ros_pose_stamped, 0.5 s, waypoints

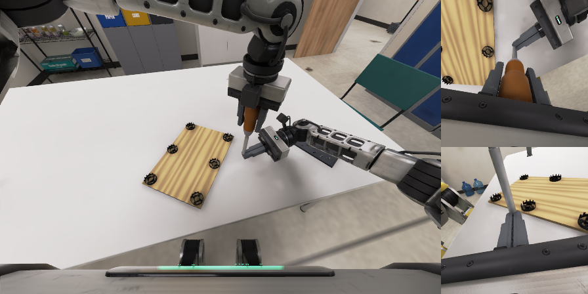R 395 -85 61, -33 92 -19, 94 34 0, 1. L 391 -75 202, -1 0 -100, -51 -86 0, 37. Base. Head 0 52. Camera 115 0 459, 62 0 -79, 0 -100 0
right_pose: {position: {x: 0.3952, y: -0.0853, z: 0.0609}, orientation: {x: -0.445, y: -0.632, z: -0.364, w: 0.520}}
right_gripper: {position: 0.0007}
left_pose: {position: {x: 0.3914, y: -0.0747, z: 0.2021}, orientation: {x: -0.965, y: 0.262, z: 0.005, w: 0.000}}
left_gripper: {position: 0.0366}
base: {forward: 0.0000, left: 0.0000, turn_left: 0.000}
head: {pan: -0.002, tilt: 0.908}

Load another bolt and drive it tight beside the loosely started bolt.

right_pose: {position: {x: 0.3961, y: -0.0894, z: 0.0619}, orientation: {x: -0.447, y: -0.633, z: -0.361, w: 0.518}}
right_gripper: {position: 0.0157}
left_pose: {position: {x: 0.3939, y: -0.0727, z: 0.2072}, orientation: {x: -0.965, y: 0.262, z: 0.003, w: 0.001}}
left_gripper: {position: 0.0268}
head: {pan: 0.000, tilt: 0.906}
